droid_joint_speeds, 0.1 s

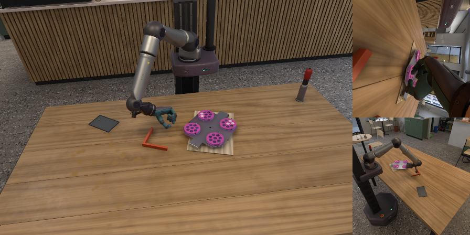R joints 39 63 4 75 -147 -86 -30, 501 -145 62, 45 55 -70, -79 62 -2, 6, tips 17 32 106, 18 62 108, 6 43 74, -10 40 66, -21 40 60. Torso joints 669. Base. Camera 1455 -187 877, -78 5 -62, 10 99 -4

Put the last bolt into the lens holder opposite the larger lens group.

[-0.16, 0.20, -0.60, -0.61, -0.01, -0.39, 0.20, 0.94, 0.000, 0.000, 0.000, 0.000, 0.000, 0.000, 0.000, 0.000, 0.000, 0.000, 0.000, 0.000, 0.000, 0.000, 0.000, -0.004, 0.000, 0.000, 0.00]
